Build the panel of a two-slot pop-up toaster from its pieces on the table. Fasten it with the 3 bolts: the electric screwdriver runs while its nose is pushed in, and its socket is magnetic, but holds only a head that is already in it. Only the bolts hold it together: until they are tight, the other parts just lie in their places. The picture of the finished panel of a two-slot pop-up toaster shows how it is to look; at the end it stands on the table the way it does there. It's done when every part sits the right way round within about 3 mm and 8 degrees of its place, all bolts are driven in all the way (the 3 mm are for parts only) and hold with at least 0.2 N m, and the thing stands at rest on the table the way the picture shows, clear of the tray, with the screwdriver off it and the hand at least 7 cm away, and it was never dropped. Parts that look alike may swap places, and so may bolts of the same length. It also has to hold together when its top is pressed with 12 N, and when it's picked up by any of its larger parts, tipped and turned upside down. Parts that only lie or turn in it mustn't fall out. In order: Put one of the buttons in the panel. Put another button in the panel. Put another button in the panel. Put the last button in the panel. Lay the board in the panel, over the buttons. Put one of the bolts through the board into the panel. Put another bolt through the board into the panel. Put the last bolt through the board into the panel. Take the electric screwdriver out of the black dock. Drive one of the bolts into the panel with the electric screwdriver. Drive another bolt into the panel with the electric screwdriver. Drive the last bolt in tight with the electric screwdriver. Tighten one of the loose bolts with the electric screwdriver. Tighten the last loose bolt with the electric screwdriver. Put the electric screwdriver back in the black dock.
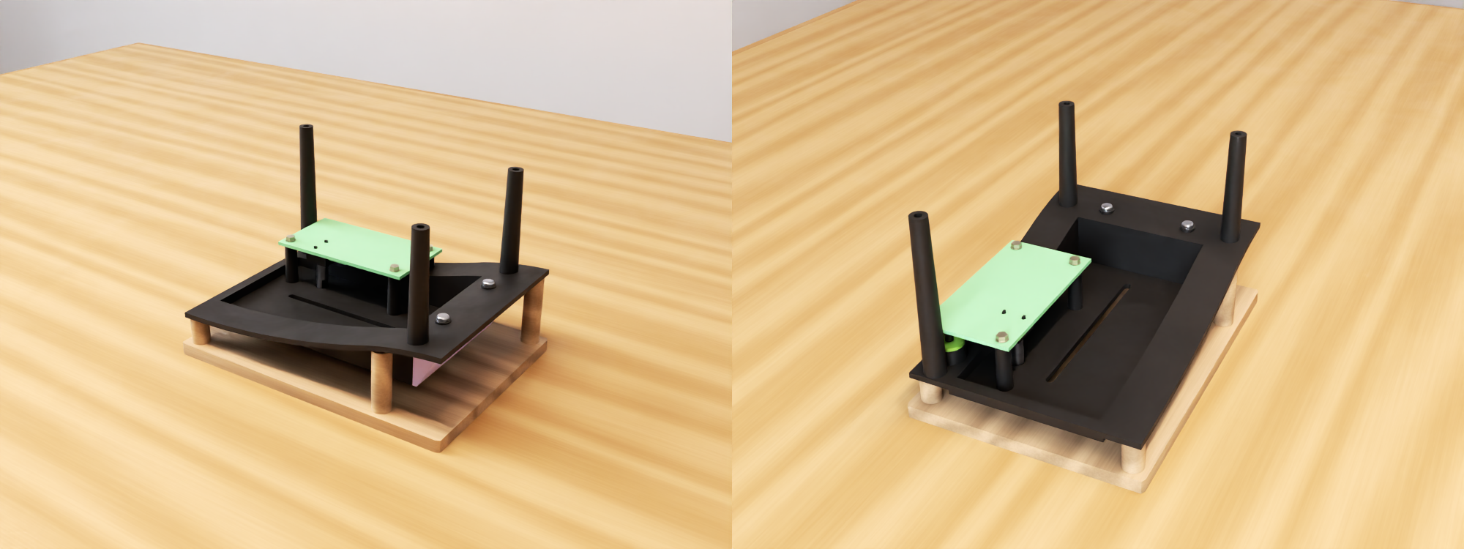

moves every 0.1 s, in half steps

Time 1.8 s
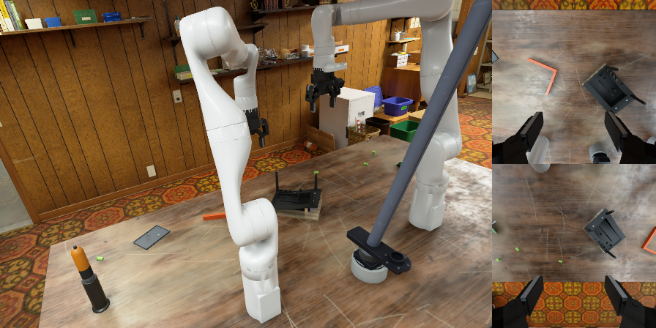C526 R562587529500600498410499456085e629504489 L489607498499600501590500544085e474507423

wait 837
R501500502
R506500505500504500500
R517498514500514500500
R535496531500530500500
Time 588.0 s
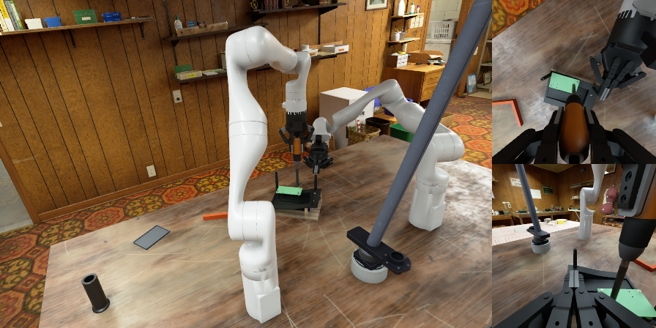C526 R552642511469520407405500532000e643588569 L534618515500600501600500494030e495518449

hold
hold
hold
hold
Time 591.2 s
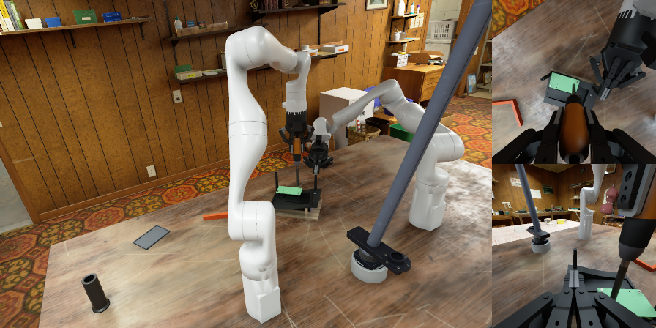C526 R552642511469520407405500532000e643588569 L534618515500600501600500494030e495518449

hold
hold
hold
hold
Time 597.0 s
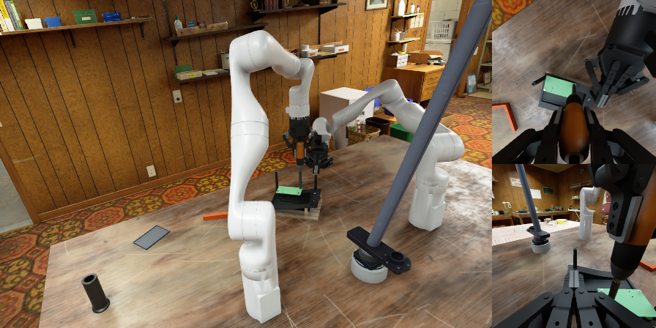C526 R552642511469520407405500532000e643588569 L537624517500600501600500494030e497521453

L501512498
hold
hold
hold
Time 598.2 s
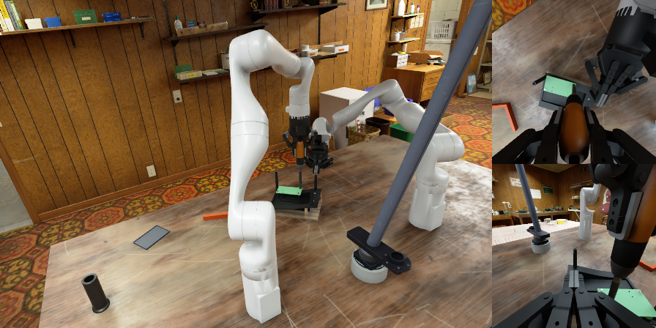C526 R552642511469520407405500532000e643588569 L537623517500600501600500494030e497520452

L499480498
L492472488
L486472473
L481488466
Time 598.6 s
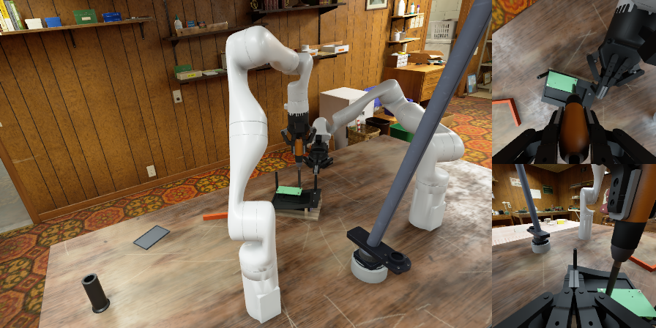C526 R552642511469520407405500532000e643588569 L535619513500600501600500494030e496518449

L484494467
L489496478
hold
L499498498
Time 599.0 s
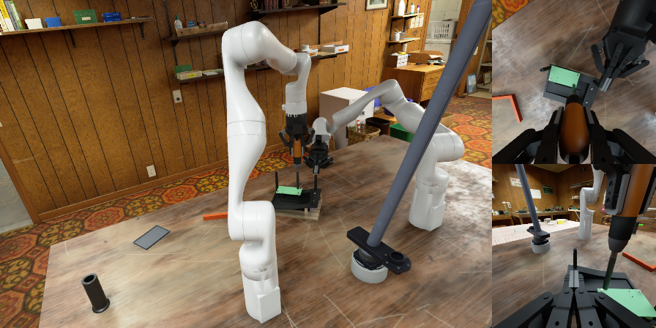C526 R552642511469520407405500532000e643588569 L533618510500600501600500494030e494515445

hold
hold
L500498500
hold
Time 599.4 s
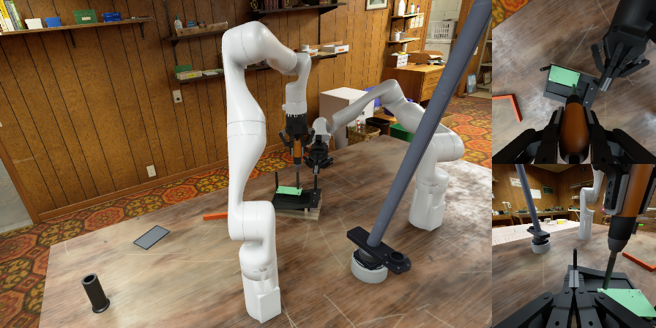C526 R552642511469520407405500532000e643588569 L533618509500600501600500494030e494515445

hold
hold
hold
hold
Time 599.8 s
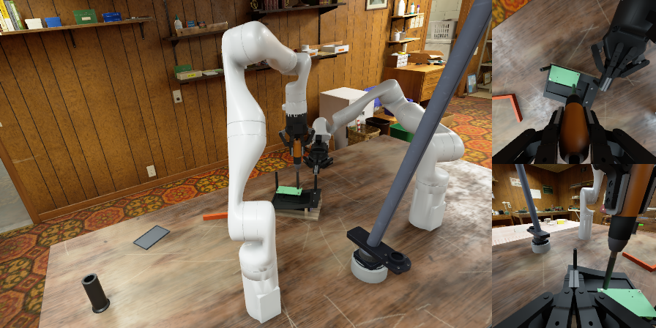C526 R552642511469520407405500532000e643588569 L533618509500600501600500494030e494515445

hold
hold
hold
hold
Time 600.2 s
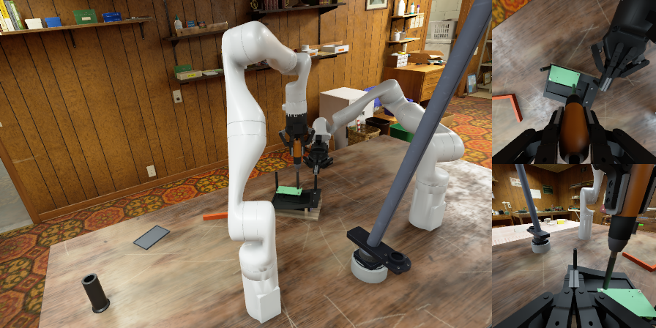C526 R552642511469520407405500532000e643588569 L533618509500600501600500494030e494515445

hold
hold
hold
hold
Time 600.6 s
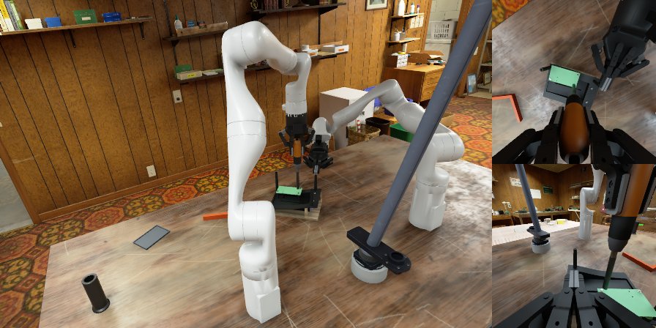C526 R552642511469520407405500532000e643588569 L533618509500600501600500494030e494515445

hold
hold
hold
hold
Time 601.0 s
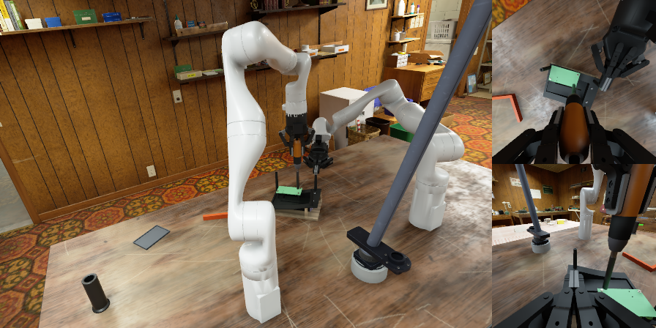C526 R552642511469520407405500532000e643588569 L533618509500600501600500494030e494515445

hold
hold
hold
hold
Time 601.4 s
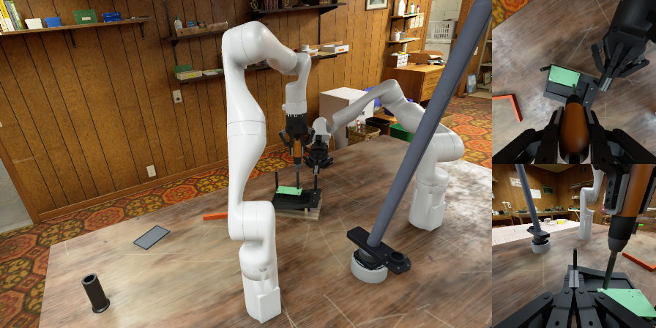C526 R552642511469520407405500532000e643588569 L533618509500600501600500494030e494515445

hold
hold
hold
hold
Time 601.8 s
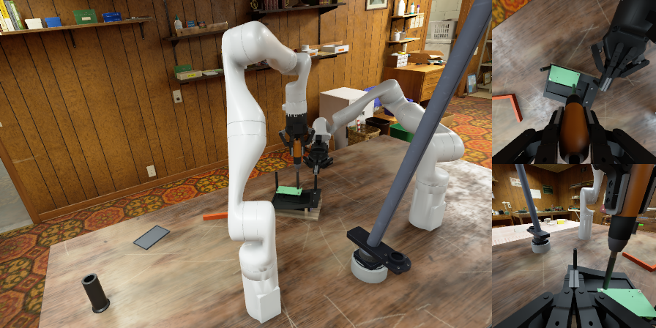C526 R552642511469520407405500532000e643588569 L533618509500600501600500494030e494515445

hold
hold
hold
hold
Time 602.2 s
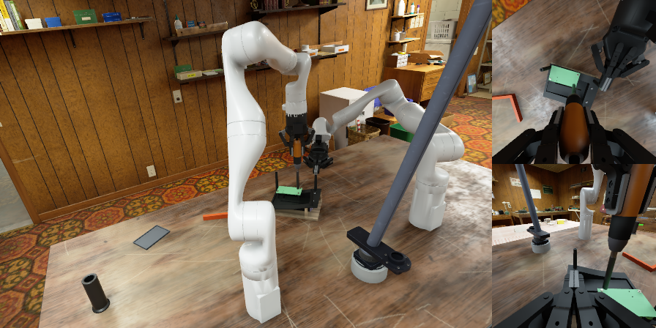C526 R552642511469520407405500532000e643588569 L533618509500600501600500494030e494515445

hold
hold
hold
hold
